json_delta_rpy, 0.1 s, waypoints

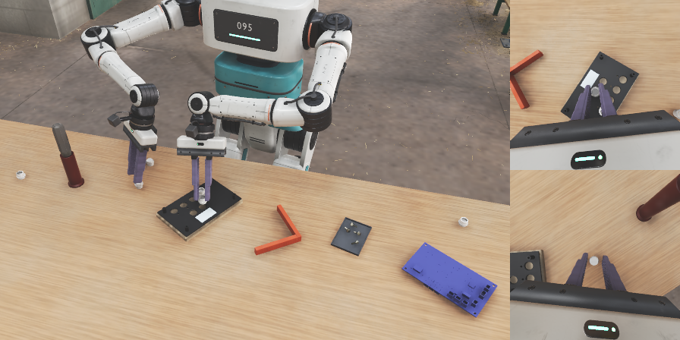R 493 -203 51, 23 -14 -96, -52 -85 0, 35. L 497 30 60, 41 16 -90, 35 -94 -1, 19. Base. Camera 1254 525 893, -71 -31 -64, -41 91 1

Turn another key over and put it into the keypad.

{"right": {"position": {"x": 0.1, "y": 0.1, "z": 0.7}, "rotation": {"roll": -0.1, "pitch": 0.0, "yaw": 0.5}}, "left": {"position": {"x": 0.3, "y": 0.1, "z": -5.6}, "rotation": {"roll": -0.2, "pitch": -0.1, "yaw": 0.1}, "grip": 0.00}}
